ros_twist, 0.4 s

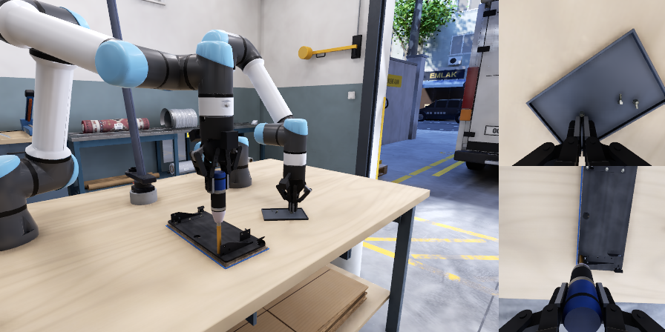R 547 -35 202, -1 1 -100, -4 100 1, 35. L 475 334 28, 0 0 -100, -96 -29 0, 2. Camera 1067 -408 379, -72 66 -22, 67 74 0

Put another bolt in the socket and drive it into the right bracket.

right_twist: {linear: {x: 0.000, y: 0.000, z: 0.000}, angular: {x: 0.00, y: 0.00, z: 0.00}}
right_gripper: {position: 0.026}
left_twist: {linear: {x: 0.000, y: 0.000, z: 0.000}, angular: {x: 0.00, y: 0.00, z: 0.00}}
left_gripper: {position: 0.000}
